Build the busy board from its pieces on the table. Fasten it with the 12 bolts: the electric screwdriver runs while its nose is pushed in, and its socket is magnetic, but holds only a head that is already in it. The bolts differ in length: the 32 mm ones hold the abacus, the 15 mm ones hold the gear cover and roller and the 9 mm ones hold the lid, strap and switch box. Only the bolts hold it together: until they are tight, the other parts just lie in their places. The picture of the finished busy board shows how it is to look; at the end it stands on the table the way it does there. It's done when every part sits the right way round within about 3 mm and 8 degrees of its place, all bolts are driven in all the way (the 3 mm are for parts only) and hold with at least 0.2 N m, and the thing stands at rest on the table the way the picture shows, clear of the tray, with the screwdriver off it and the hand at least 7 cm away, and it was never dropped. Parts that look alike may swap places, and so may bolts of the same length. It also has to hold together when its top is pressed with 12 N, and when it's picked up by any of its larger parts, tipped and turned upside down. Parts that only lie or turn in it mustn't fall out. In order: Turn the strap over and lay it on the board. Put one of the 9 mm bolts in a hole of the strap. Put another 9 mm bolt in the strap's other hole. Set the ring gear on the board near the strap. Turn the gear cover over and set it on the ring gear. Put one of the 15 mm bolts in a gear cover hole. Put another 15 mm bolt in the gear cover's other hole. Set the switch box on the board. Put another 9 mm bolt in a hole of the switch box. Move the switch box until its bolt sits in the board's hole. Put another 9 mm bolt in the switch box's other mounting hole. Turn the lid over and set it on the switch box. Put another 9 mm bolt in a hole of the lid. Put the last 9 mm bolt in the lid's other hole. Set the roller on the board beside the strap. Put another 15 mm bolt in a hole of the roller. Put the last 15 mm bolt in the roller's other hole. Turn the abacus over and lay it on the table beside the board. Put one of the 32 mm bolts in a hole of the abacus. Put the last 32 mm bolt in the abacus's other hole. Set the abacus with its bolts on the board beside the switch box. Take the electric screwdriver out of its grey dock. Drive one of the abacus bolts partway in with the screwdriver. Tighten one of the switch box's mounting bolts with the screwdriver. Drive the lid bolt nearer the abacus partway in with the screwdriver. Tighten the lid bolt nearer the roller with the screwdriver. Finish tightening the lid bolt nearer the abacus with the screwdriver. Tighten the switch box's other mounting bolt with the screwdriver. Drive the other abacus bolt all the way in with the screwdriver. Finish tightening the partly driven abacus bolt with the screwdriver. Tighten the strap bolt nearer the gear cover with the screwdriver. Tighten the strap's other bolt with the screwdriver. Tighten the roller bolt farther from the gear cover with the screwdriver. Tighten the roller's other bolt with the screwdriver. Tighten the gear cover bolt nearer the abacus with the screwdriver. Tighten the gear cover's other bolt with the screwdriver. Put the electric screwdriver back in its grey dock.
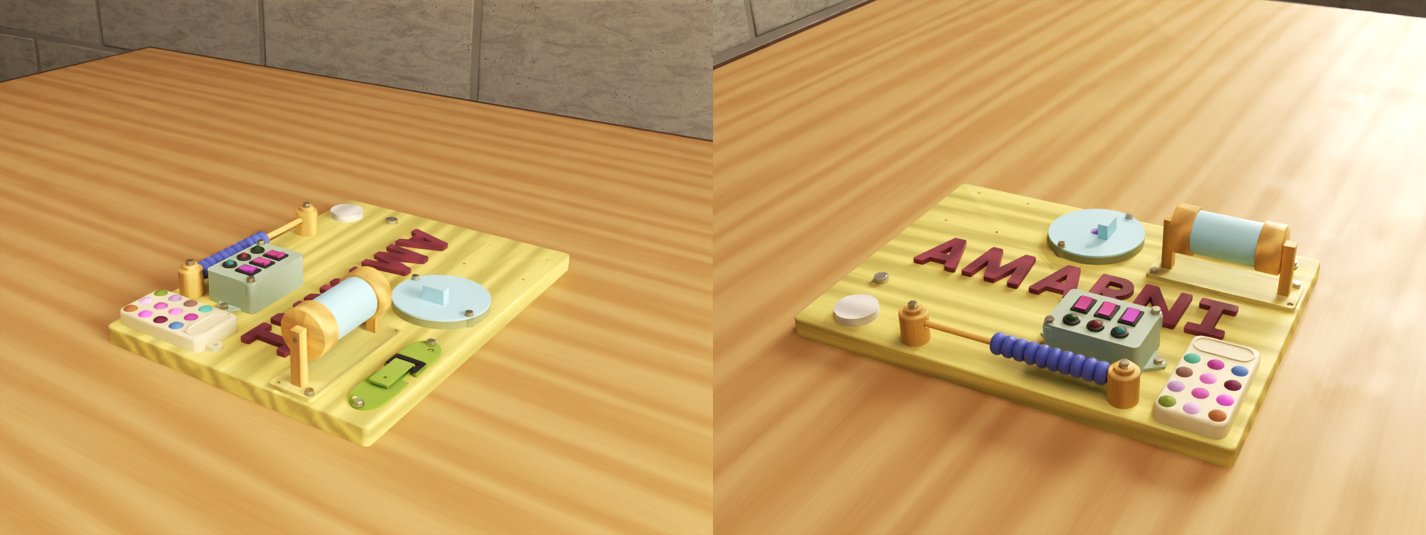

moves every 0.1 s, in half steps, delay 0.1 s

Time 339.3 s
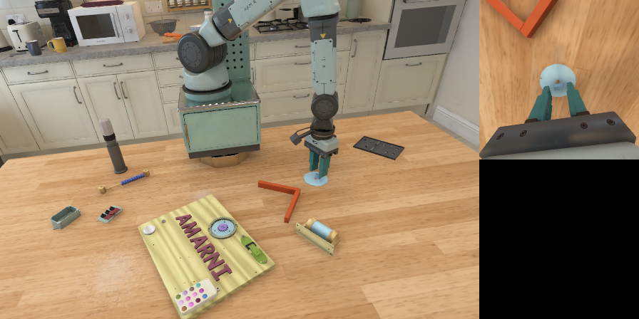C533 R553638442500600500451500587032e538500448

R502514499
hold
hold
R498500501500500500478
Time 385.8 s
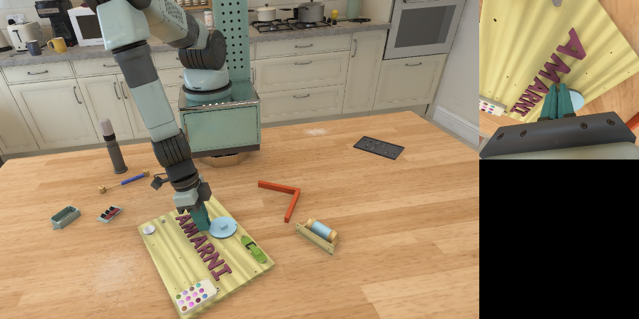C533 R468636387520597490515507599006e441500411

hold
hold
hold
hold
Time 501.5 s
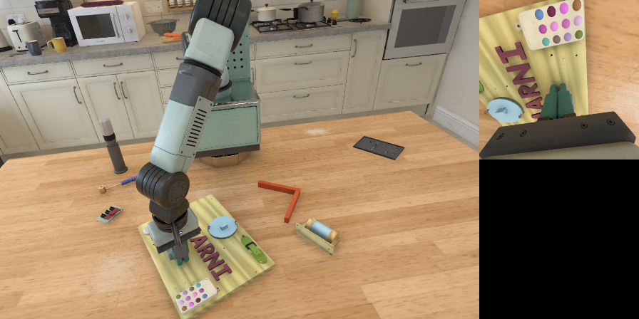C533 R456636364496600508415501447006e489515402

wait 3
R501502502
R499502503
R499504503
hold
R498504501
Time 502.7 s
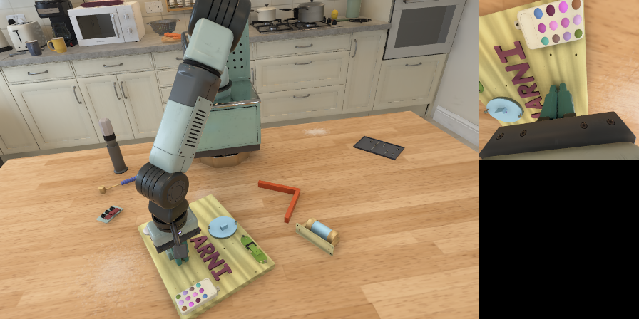C533 R456636364496600508415501447006e488515402

R502502499
R503500501
R501500502
hold
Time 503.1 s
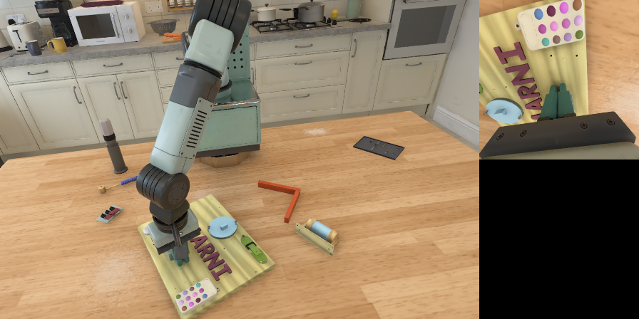C533 R456637364496600508415501447006e488515402

R498500501
hold
hold
hold
hold
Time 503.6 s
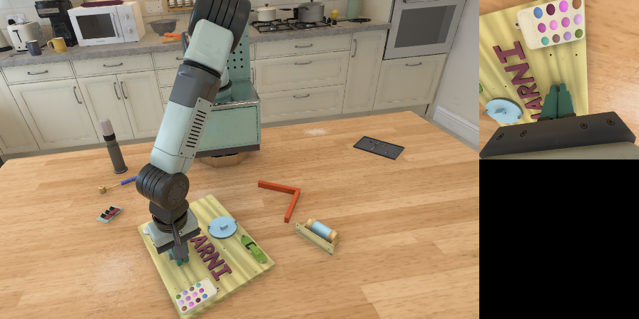C533 R456637364496600508415501447006e488515402

hold
hold
hold
hold
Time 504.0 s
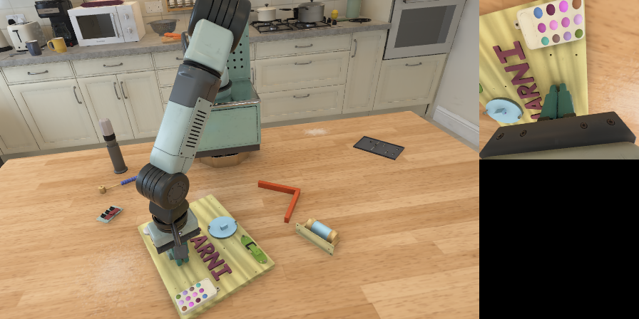C533 R456637364496600508415501447006e488515402

R500502500
hold
R500504500
R500504500
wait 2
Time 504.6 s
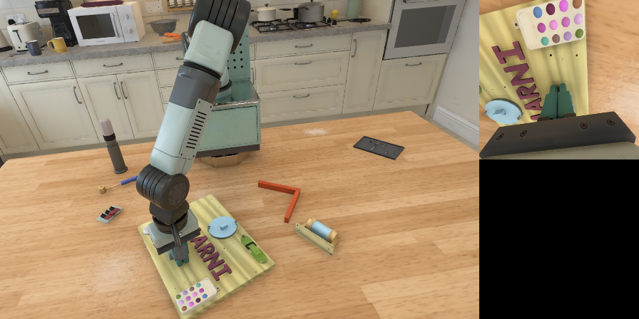C533 R456637364496600508415501447006e488516402

hold
hold
hold
R500502500499500503514
R500502500501500502506
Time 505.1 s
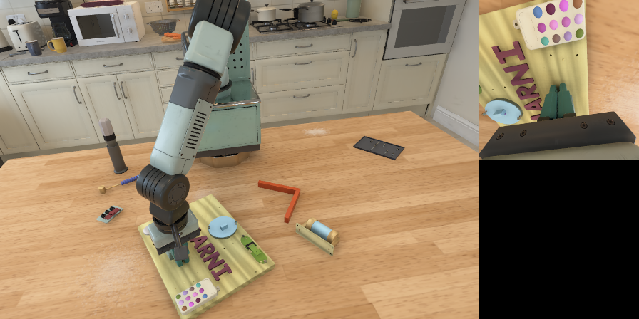C533 R456637364496600508415501447006e489516402

R500500500500500500500
hold
hold
hold
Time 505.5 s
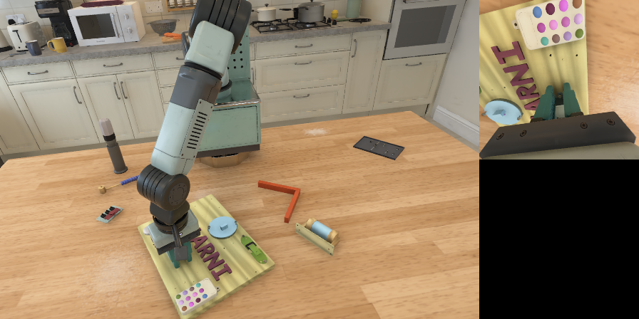C533 R456637364496600508415500447020e489516402

hold
hold
hold
hold
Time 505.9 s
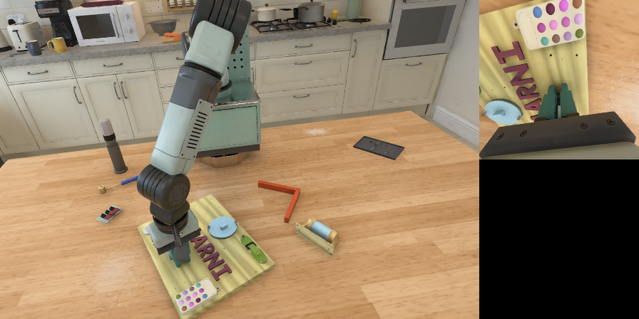C533 R456637364496600508415500447012e489516402

hold
hold
hold
hold
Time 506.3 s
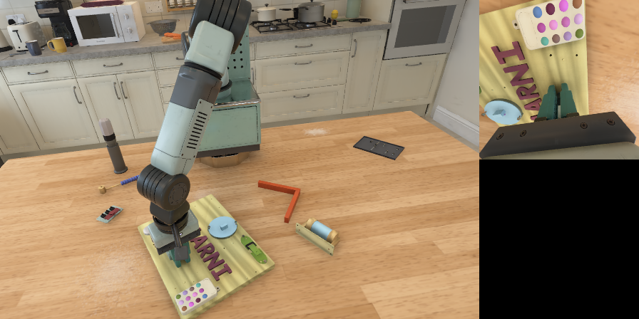C533 R456637364496600508415500447012e489516402

hold
hold
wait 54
R500490500
R499474498
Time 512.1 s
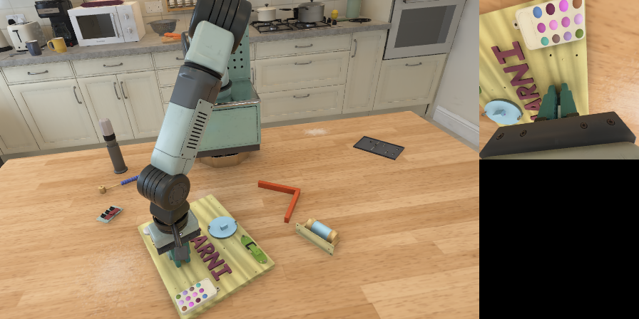C533 R456637364496600508415500447012e489516402

R496454505
R490440512497500499500
R480452531494500497500
R469482548490500494540
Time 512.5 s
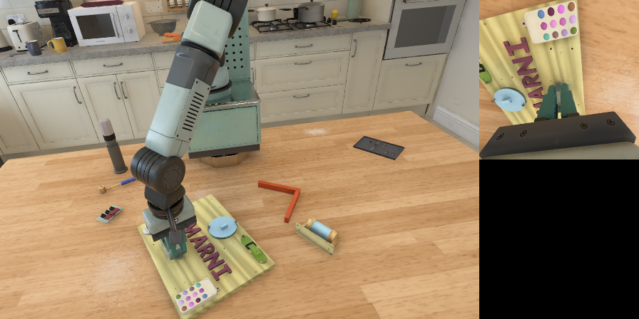C533 R454627366497600505415500447012e487506406

R469500548490500494540
R479502533491500496540
R492500515496500497540
R497500506500500500530
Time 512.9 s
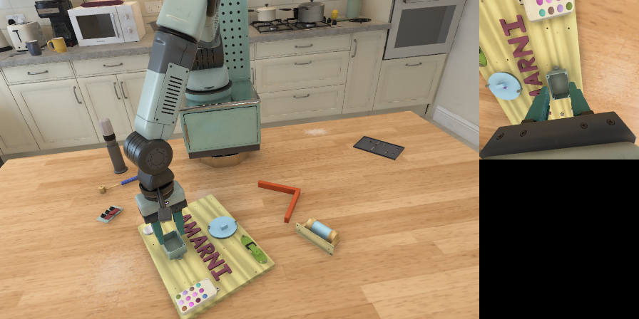C533 R449627374500600500415500447054e478499408

hold
hold
hold
R500500500
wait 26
R500502500500500500492
R500508500
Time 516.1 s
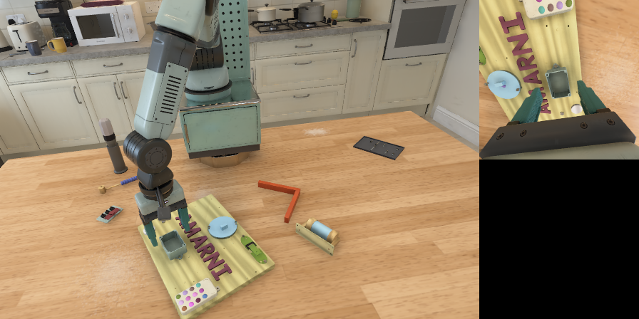C533 R449627374500600500415500447069e479500408

R500516500500498500488
R501524502
R501526502
R501526502
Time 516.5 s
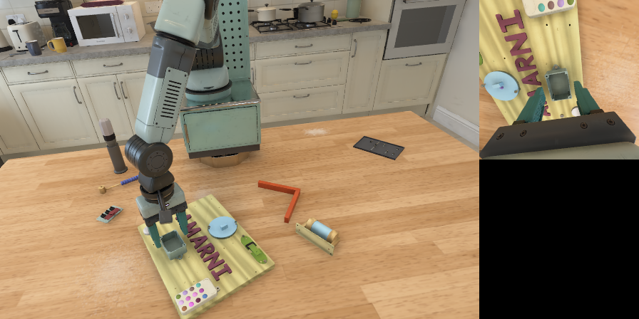C533 R450630374500600500416500446057e478503406

R498524501
R498520501
R499514498
hold
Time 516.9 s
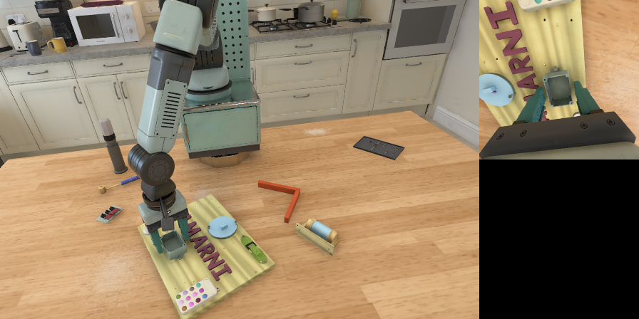C533 R449635374500600500416500446057e476505404

hold
hold
R500500500500500500477
hold
hold
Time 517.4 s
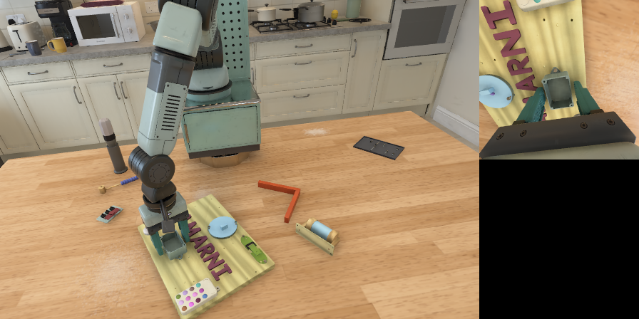C533 R449636374500600500416500446049e476506404

hold
hold
hold
hold
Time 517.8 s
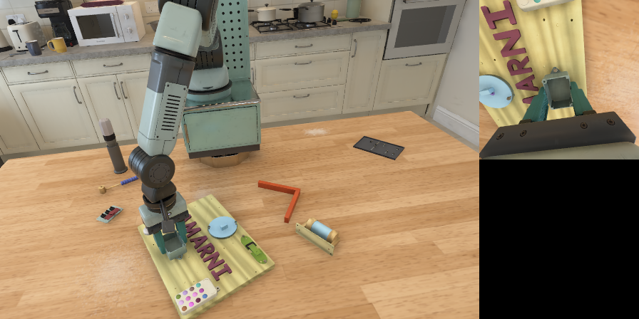C533 R449636374500600500416500446044e476506404

hold
hold
hold
hold
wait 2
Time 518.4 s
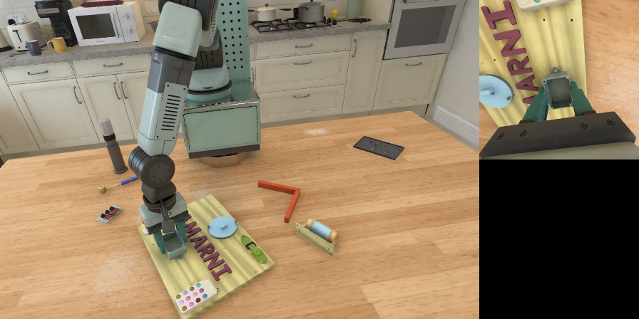C533 R449636374500600500416500446044e476506404

hold
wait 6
R500494500
R498480501
R506466490
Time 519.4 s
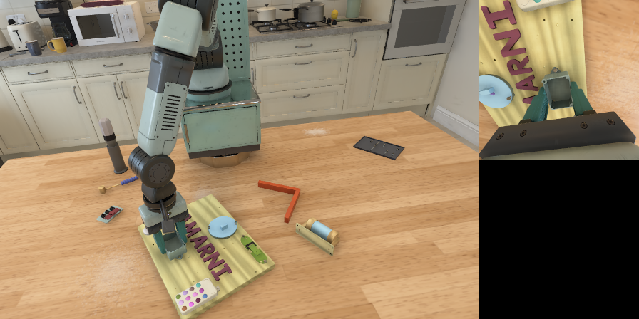C533 R449635374500600500416500446044e477505405

R522456468
R538462447500500500500
R544482437
R539498441
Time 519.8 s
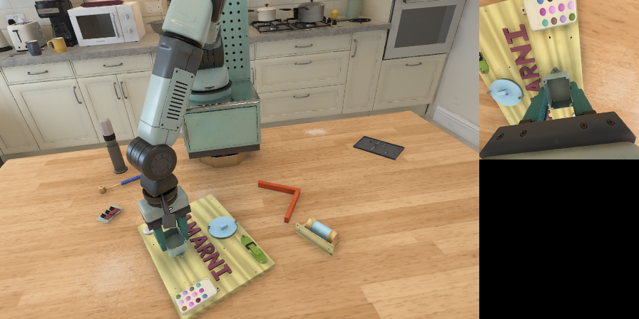C533 R455627367500600500416500446044e485504406

R530502453
R516502471
R509500486
hold
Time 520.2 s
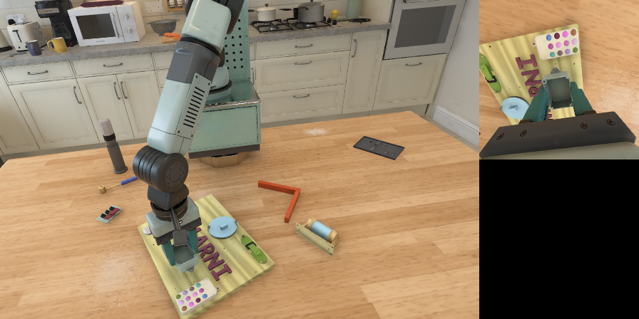C533 R460627358500600500416500446044e488508405

R500500500
hold
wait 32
R500504500500502500500
R498514501
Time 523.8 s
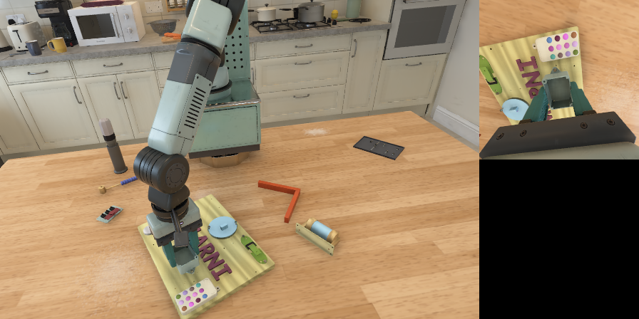C533 R460628358500600500415500447044e488508405

R498526501
R498530501
R498526501
R500520500
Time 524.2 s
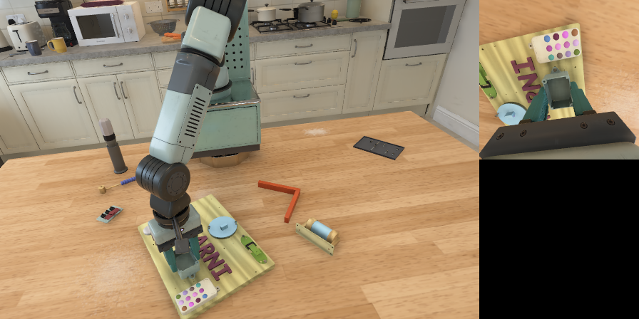C533 R459633358500600500415500447044e487512403

R502514499
R502510499
R502506499
R502504499
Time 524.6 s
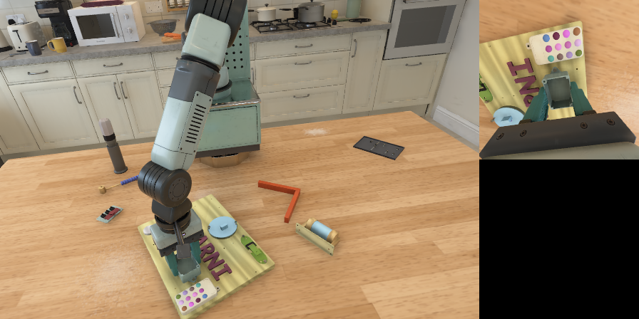C533 R460635358500600500415500447044e487513402

R503502501
hold
hold
R501502502
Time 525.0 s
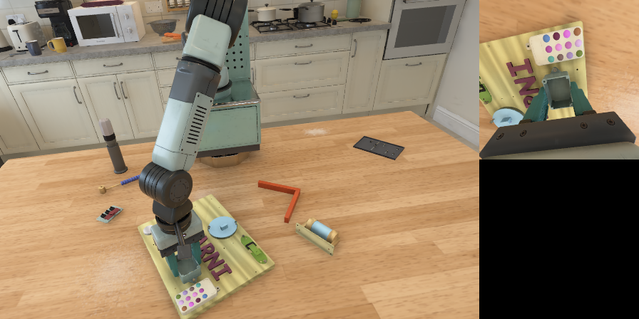C533 R460635358499600500415499447044e487514402

R499502503
R498502501
R497502499
R499502498
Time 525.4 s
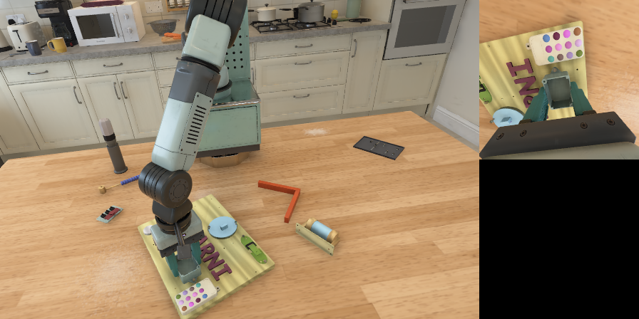C533 R460636358500600500415500447044e487514402

hold
R501502497
R502502499
hold
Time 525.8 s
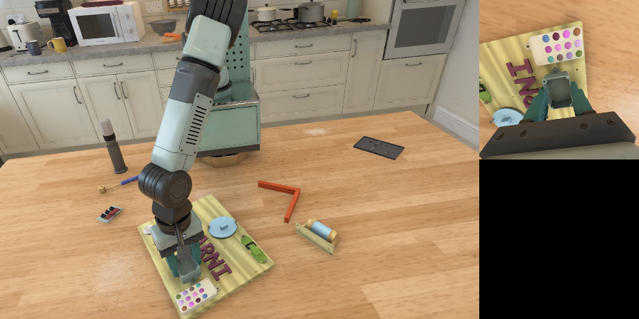C533 R460636358500600500415500447044e487514402

hold
hold
hold
hold
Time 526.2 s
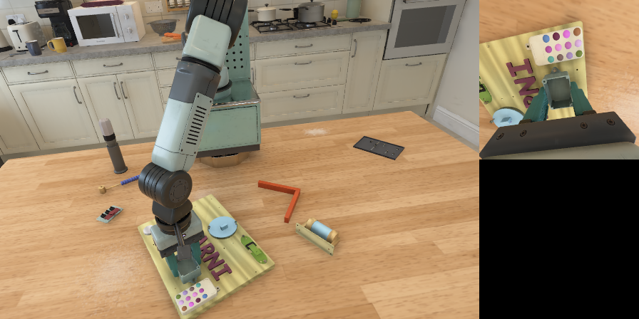C533 R460636358500600500415500447044e487514402

hold
hold
hold
hold
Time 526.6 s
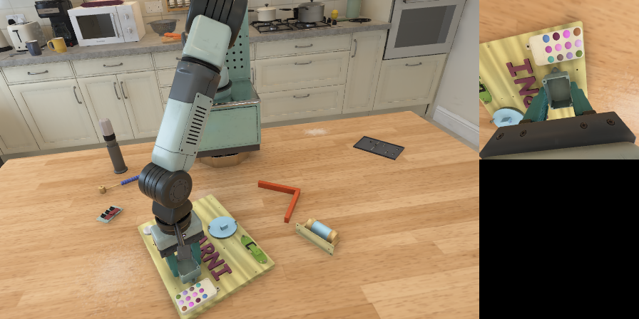C533 R460636358500600500415500447044e487514402

hold
hold
hold
hold
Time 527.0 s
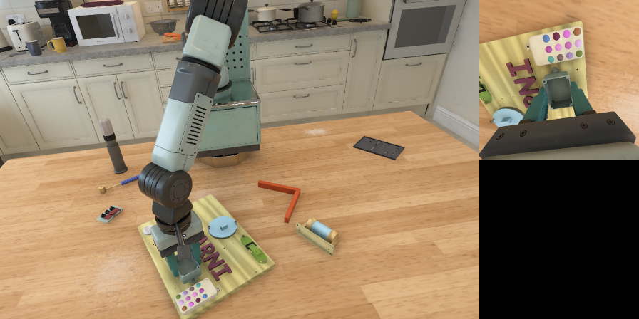C533 R460636358500600500415500447044e487514402

hold
hold
hold
hold
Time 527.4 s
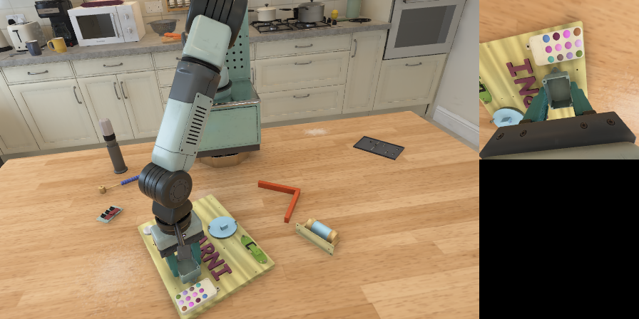C533 R460636358500600500415500447044e487514402

hold
hold
hold
hold
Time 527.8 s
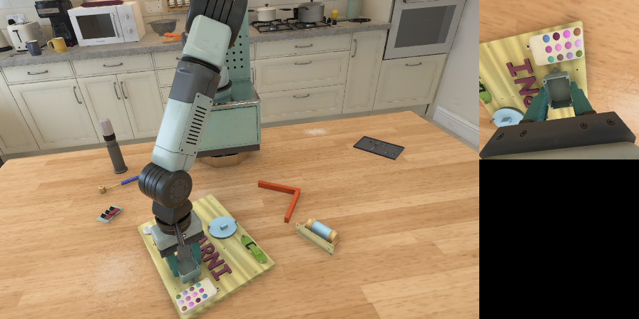C533 R460636358500600500415500447044e487514402

hold
hold
hold
hold
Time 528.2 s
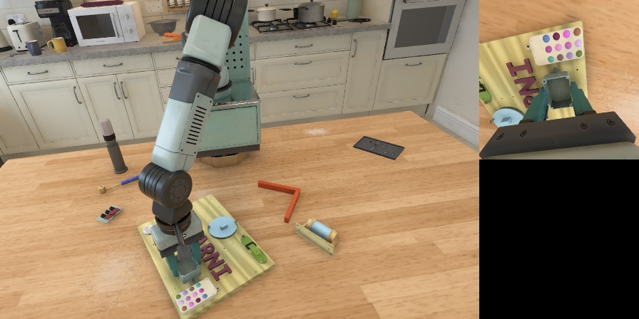C533 R460636358500600500415500447044e487514402

hold
hold
hold
hold
